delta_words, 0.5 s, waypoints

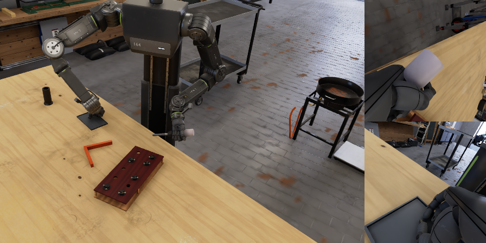R -394 1026 1468, -34 93 15, 41 0 91, 2, tips 15 29 91, 16 50 92, 5 37 62, -8 34 55, -18 33 50. L 60 928 1197, -18 -11 -98, -40 -90 18, 0, tips 30 -55 85, 17 -31 58, 5 -29 58, -7 -26 55, -18 -25 53. Base. Camera 1787, 4 57 82, 100 -8 0

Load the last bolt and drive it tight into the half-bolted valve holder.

R down 3 close 2t500505500i500495500m500500500r500500500l500500500 L right 0 tipaway 0t499497499i501492488m499492490r499491488l499492485 B500500500
